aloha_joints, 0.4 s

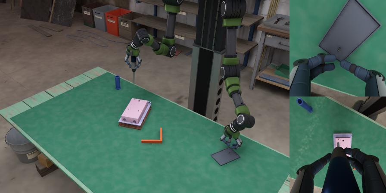R joints -4 0 130 -39 -107 -137, 436 -265 357, -3 -3 -100, -50 86 -1, 26, tips 0 -20 144, 12 24 146, -12 21 146. L joints 47 12 62 26 -97 55, 375 489 45, -9 8 -99, 22 -97 -10, 9, tips 0 14 129, 12 -12 130, -12 -13 130. Torso joints 780. Base. Camera 1633 961 1231, -61 -57 -55, -68 73 -1
[0.819, 0.216, 1.078, 0.454, -1.692, 0.962, 0.07, 0.000, 0.014, 0.129, 0.012, -0.012, 0.130, -0.012, -0.013, 0.130, -0.072, 0.008, 2.266, -0.678, -1.872, -2.383, 0.20, 0.000, -0.020, 0.144, 0.012, 0.024, 0.146, -0.012, 0.021, 0.146, 0.780, 0.000, 0.000, 0.000]

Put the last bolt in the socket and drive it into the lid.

[0.835, 0.170, 1.141, 0.542, -1.582, 1.201, 0.07, 0.000, 0.013, 0.129, 0.012, -0.012, 0.130, -0.012, -0.013, 0.130, -0.072, 0.010, 2.267, -0.678, -1.875, -2.385, 0.08, 0.000, -0.002, 0.137, 0.012, 0.006, 0.140, -0.012, 0.007, 0.141, 0.780, 0.000, 0.000, 0.000]
